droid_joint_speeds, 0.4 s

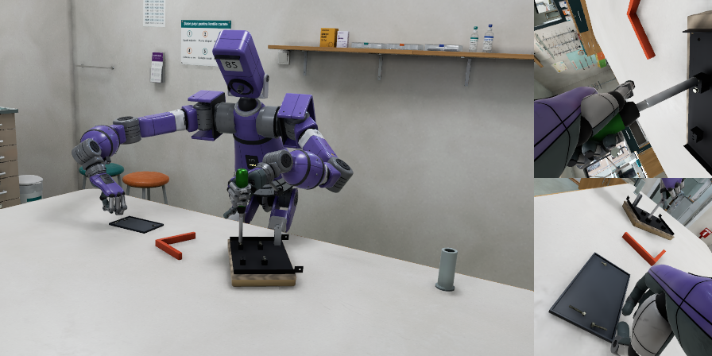R joints 112 46 -83 60 118 -69 -71, 615 -256 794, 0 0 -100, 24 97 0, 4, tips 17 33 106, 18 60 108, 6 43 74, -10 40 66. L joints 87 43 -43 89 42 -39 -63, 745 234 921, 88 34 -34, -32 94 11, 0, tips 66 -95 79, 21 -31 72, 5 -28 60, -10 -25 54. Torso joints 303. Base. Camera 2004 725 1324, -92 -31 -23, -33 94 4

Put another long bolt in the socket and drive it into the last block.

[0.00, 0.00, 0.00, -0.01, 0.00, 0.00, 0.00, 0.96, 0.000, 0.000, 0.000, 0.000, 0.000, 0.000, 0.000, 0.000, 0.000, 0.000, 0.000, 0.000, -0.03, -0.01, 0.00, -0.01, -0.02, 0.04, 0.00, 1.00, 0.000, 0.000, 0.000, 0.000, 0.000, 0.000, 0.000, 0.000, 0.000, 0.000, 0.000, 0.000, 0.000, 0.000, 0.000, 0.000]
